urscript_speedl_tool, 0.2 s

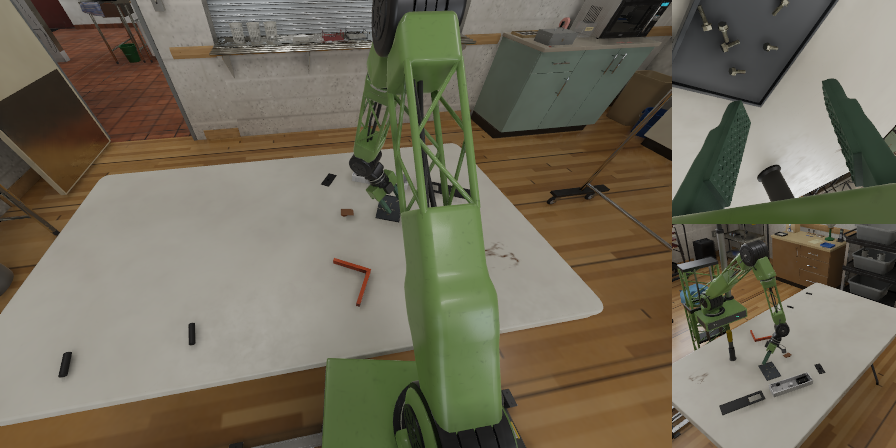R 231 691 726, 54 84 -5, 68 -40 61, 58. Base. Head 2 48. Camera 747, 0 74 67, 100 0 0

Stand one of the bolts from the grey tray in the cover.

speedl(in_tool([0.023, 0.014, 0.032, -0.41, -0.45, -0.87]), a=5)
rq_move(132)
set_base([0.000, 0.000, 0.00])
set_head([0.00, 0.00])
